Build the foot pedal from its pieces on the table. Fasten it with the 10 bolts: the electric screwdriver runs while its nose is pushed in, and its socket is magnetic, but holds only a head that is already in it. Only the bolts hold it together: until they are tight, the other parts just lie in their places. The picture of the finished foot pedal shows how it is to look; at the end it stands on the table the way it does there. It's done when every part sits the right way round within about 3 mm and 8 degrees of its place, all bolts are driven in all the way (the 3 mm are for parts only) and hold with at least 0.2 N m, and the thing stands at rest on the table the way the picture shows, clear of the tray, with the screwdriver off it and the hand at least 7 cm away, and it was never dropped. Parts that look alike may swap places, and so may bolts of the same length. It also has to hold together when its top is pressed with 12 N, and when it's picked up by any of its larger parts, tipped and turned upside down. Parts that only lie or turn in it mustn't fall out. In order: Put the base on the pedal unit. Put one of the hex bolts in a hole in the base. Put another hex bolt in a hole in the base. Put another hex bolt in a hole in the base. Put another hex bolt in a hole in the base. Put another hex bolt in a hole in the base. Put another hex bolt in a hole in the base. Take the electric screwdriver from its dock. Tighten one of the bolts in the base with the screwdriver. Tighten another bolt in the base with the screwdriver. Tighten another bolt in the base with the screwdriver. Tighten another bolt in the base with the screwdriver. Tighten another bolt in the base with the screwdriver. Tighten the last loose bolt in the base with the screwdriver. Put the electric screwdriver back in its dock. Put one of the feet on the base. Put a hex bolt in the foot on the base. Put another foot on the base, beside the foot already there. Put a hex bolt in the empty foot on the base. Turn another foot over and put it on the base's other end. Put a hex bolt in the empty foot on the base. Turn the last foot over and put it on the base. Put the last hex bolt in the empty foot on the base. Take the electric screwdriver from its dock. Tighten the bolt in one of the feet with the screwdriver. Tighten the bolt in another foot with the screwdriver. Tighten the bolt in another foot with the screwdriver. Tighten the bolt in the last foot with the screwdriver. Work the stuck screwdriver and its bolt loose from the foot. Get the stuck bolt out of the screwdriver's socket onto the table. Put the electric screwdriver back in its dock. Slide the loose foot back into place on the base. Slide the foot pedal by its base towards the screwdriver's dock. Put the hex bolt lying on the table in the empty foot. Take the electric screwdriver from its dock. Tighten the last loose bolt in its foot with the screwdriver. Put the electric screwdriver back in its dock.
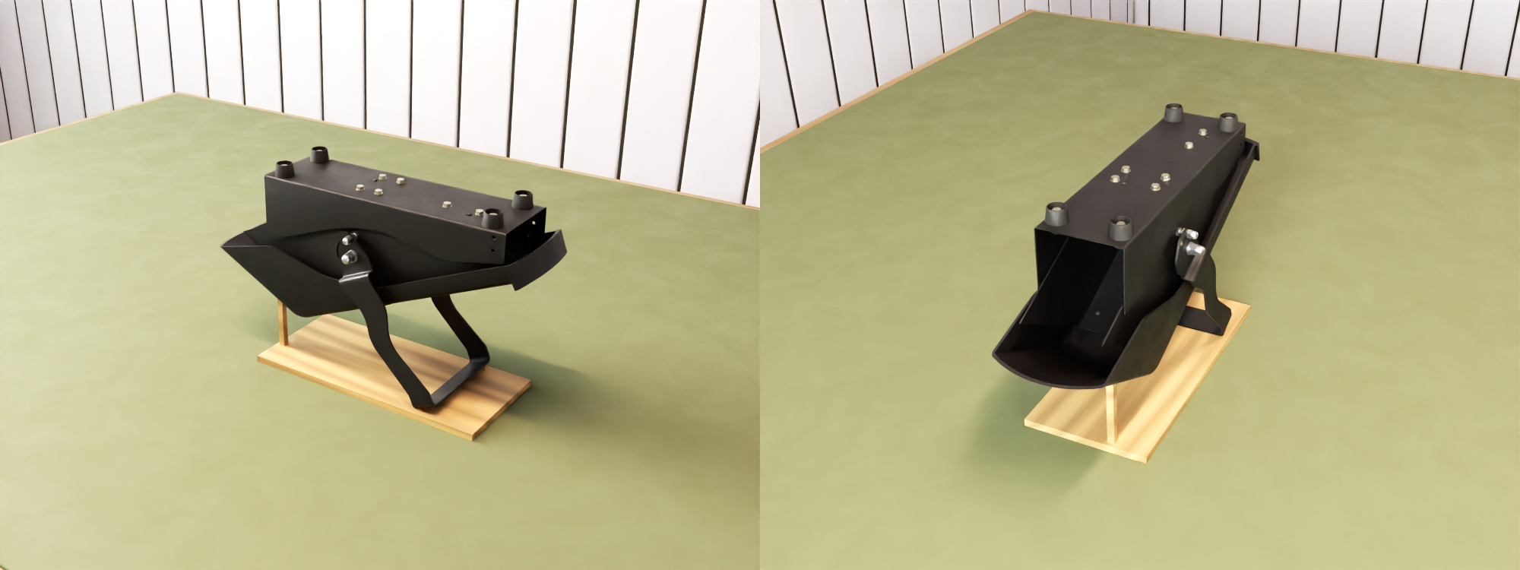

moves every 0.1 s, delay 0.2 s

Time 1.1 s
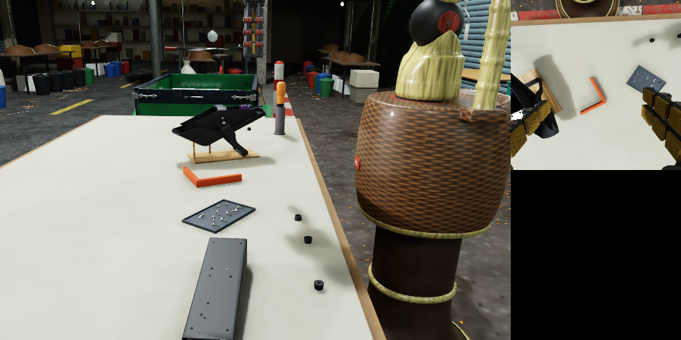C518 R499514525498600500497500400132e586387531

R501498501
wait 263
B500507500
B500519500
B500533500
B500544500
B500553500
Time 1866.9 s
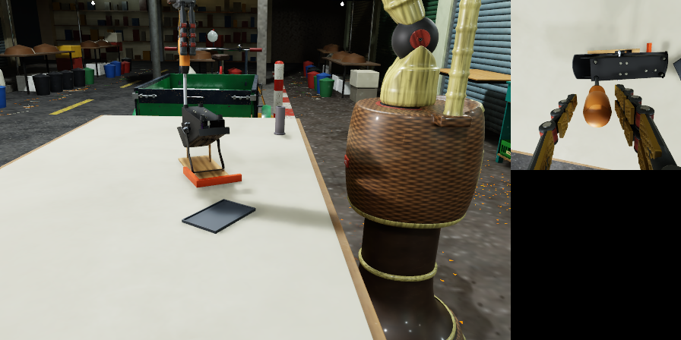C518 R446513582498599489537491408060e549416576

hold
hold
hold
hold
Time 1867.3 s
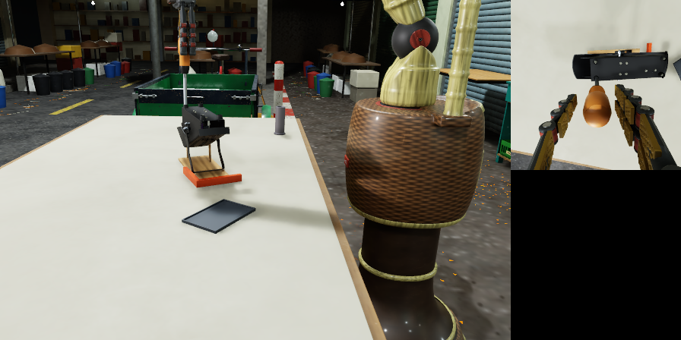C518 R446513582498599489537491408060e549416576

hold
hold
hold
hold
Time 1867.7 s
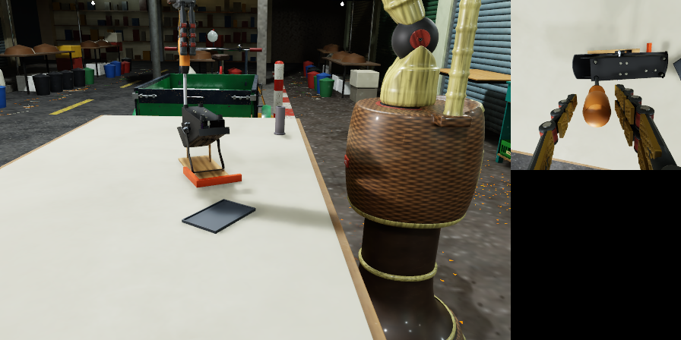C518 R446513582498599489537491408060e549416576

hold
hold
hold
hold
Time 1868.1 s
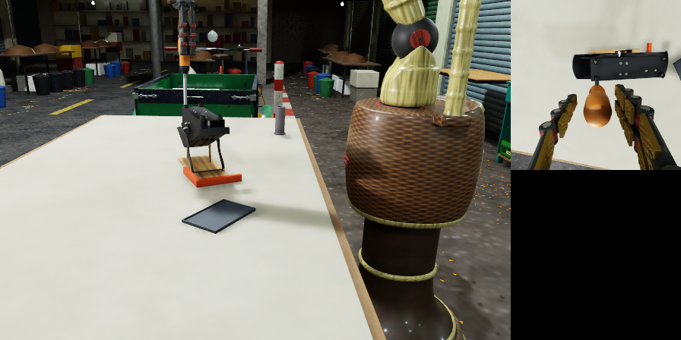C518 R446513582498599489537491408060e549416576

hold
hold
hold
hold
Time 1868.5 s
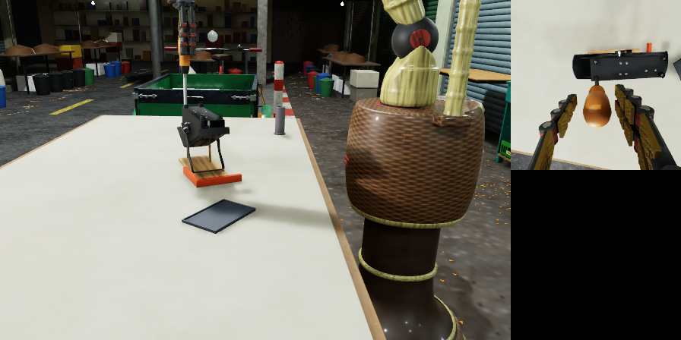C518 R446513582498599489537491408060e549416576

hold
hold
hold
hold
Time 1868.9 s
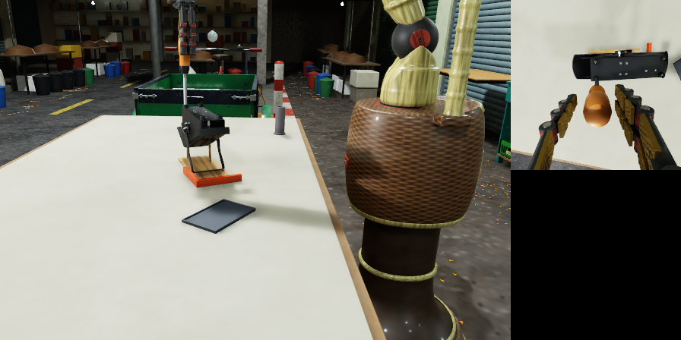C518 R446513582498599489537491408060e549416576

hold
hold
hold
hold
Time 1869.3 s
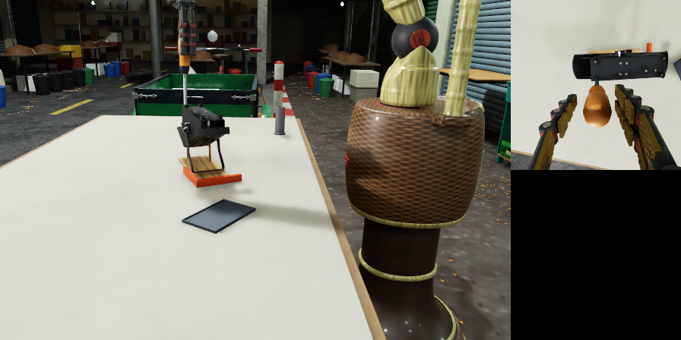C518 R446513582498599489537491408060e549416576

hold
hold
hold
hold
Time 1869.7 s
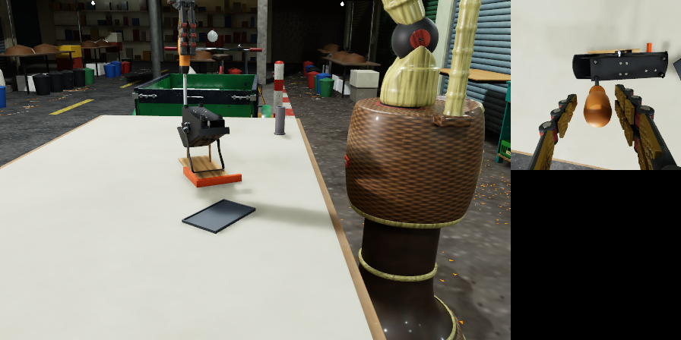C518 R446513582498599489537491408060e549416576

hold
hold
hold
hold
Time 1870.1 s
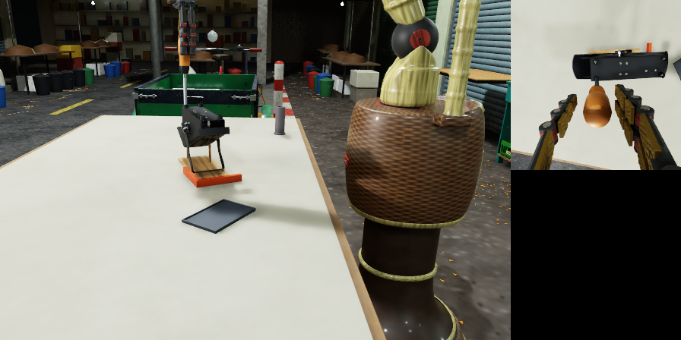C518 R446513582498599489537491408060e549416576

hold
hold
hold
hold
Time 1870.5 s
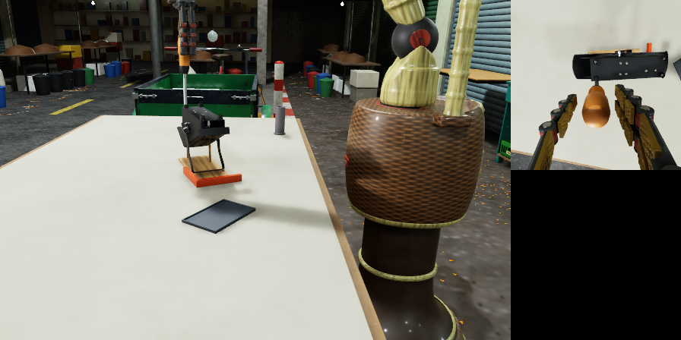C518 R446513582498599489537491408060e549416576

hold
hold
hold
hold
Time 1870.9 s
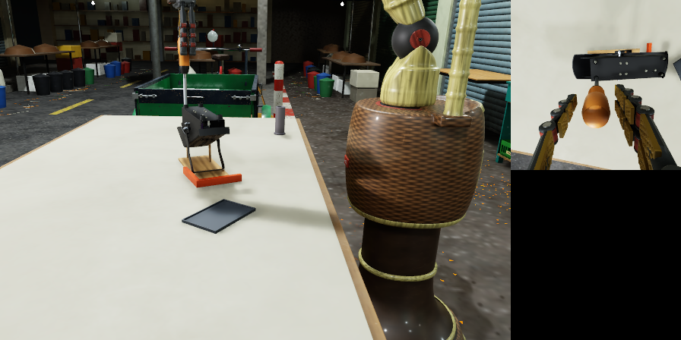C518 R446513582498599489537491408060e549416576

hold
hold
hold
hold
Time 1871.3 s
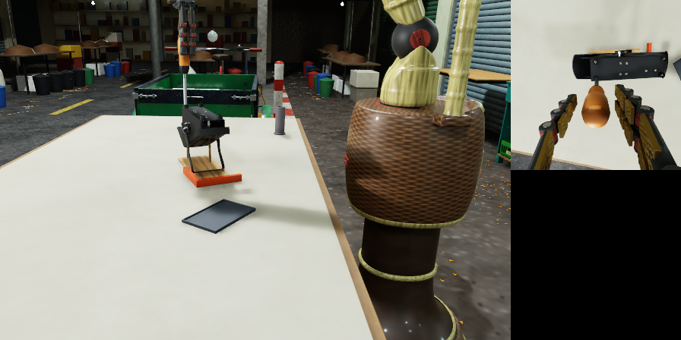C518 R446513582498599489537491408060e549416576

hold
hold
R502498501500500500490
R502498500
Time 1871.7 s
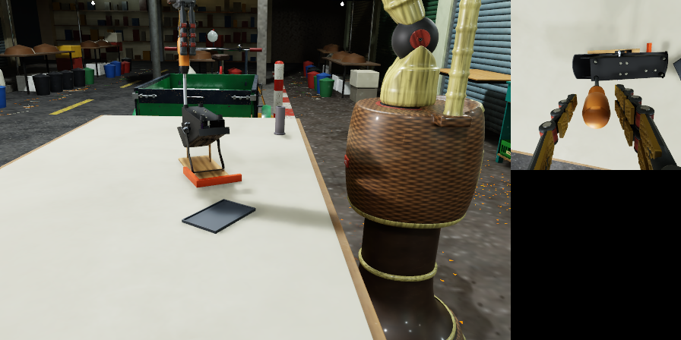C518 R446513582498599489537491408060e549416576

hold
R501498499
R500497498
hold
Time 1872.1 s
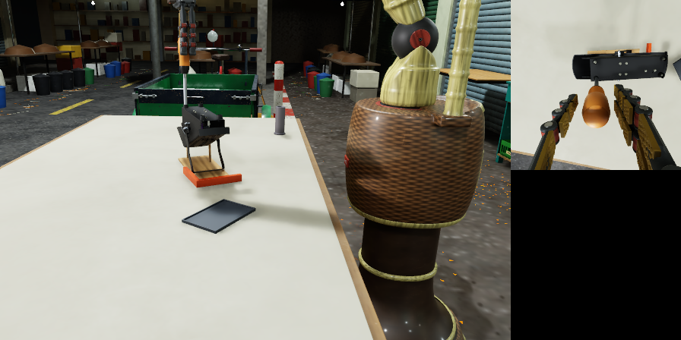C518 R447513582498599489537491408054e549416576

hold
R501499501499500500470
hold
hold
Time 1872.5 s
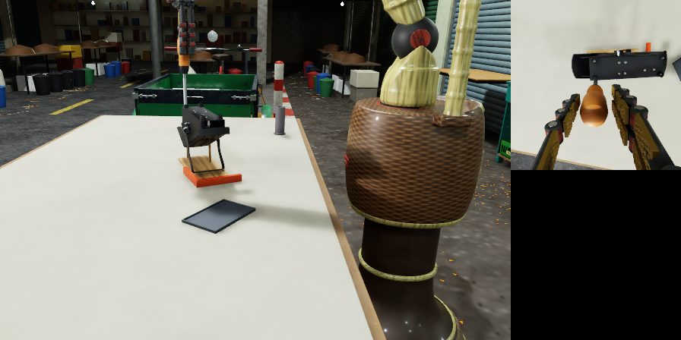C518 R446513581498599489537491408050e549416576

hold
hold
hold
hold
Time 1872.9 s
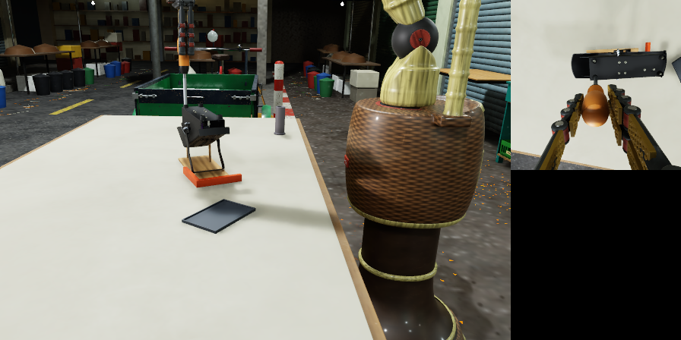C518 R446513582498599488537490408037e549416576

hold
R502498500
hold
hold
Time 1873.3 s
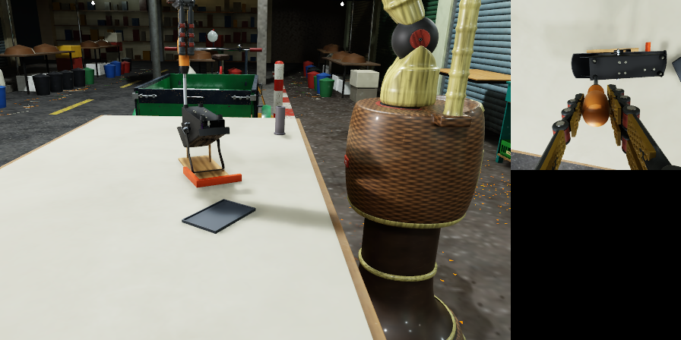C518 R446513582498599488537490408036e549416576

hold
hold
R502498501501500500500
hold
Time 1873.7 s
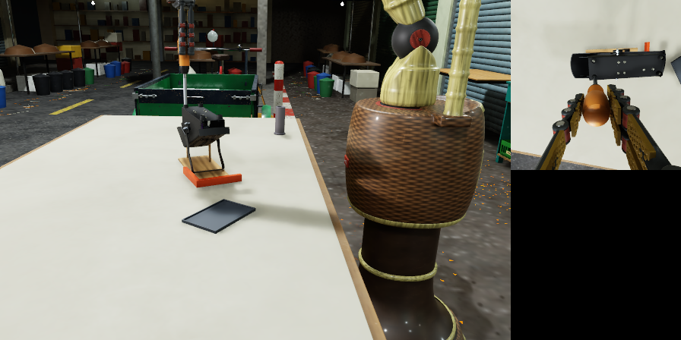C518 R446513582498599488537489408036e549416576

hold
R501499501
hold
hold
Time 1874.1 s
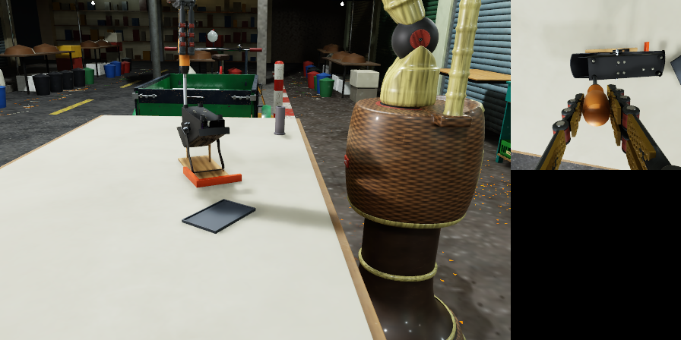C518 R446513581498599487537489408036e549416576

hold
hold
hold
hold
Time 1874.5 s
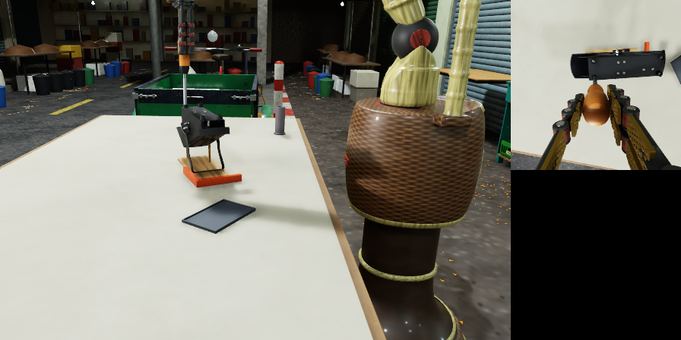C518 R446513581498599487537489408036e549416576

hold
hold
hold
hold
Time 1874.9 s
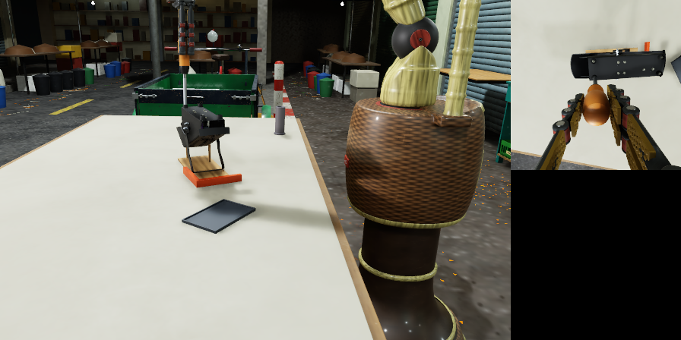C518 R446513581498599488537490408036e549416576

hold
hold
hold
hold
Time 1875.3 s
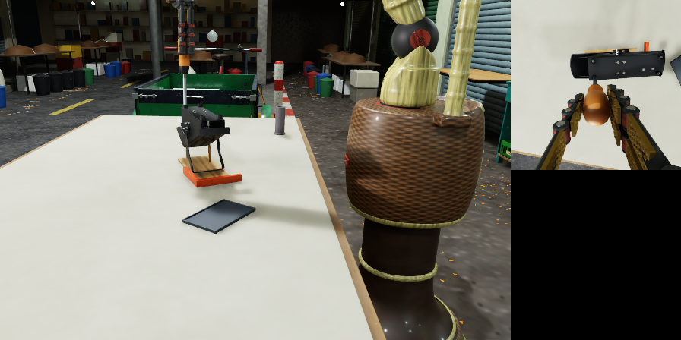C518 R446513581498599487537489408036e549416576

R502500502
R503503501
R503505502
R503507502
